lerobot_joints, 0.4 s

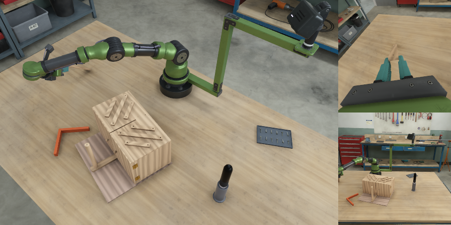R joints 19 62 -24 40 -76 134 -115, 376 -353 944, -70 -39 -60, -48 88 0, 24. Camera 813 622 1745, -50 -41 -76, -63 77 0
{"j1.pos": 18.9, "j2.pos": 62.2, "j3.pos": -23.7, "j4.pos": 39.8, "j5.pos": -76.3, "j6.pos": 133.7, "j7.pos": -115.3, "grip.pos": 26}

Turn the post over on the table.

{"j1.pos": 21.9, "j2.pos": 61.4, "j3.pos": -14.8, "j4.pos": 39.6, "j5.pos": -65.3, "j6.pos": 125.1, "j7.pos": -104.0, "grip.pos": 23}
